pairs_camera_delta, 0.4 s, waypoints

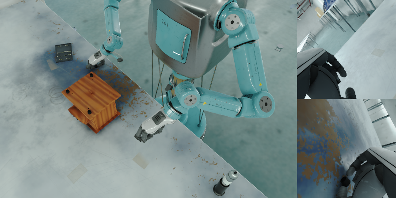R -302 -183 1427, -22 31 92, -88 35 -33, 15, tips 17 26 106, 17 68 108, 6 44 74. L 0 138 898, -14 66 74, 83 -33 45, 15, tips 17 -26 106, 18 -68 108, 6 -44 74. Base. Camera 1042, 1 -59 -80

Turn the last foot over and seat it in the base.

R: position x=+0 y=-4 z=-1 rotation rx=+22.3 ry=-9.1 rz=+7.7 thumb thumb_x=+0 thumb_y=+0 thumb_z=+0 index index_x=+0 index_y=+0 index_z=+0 middle middle_x=+0 middle_y=+0 middle_z=+0 | L: position x=+0 y=+0 z=+0 grip=+1 thumb thumb_x=+0 thumb_y=+0 thumb_z=+0 index index_x=+0 index_y=+1 index_z=+0
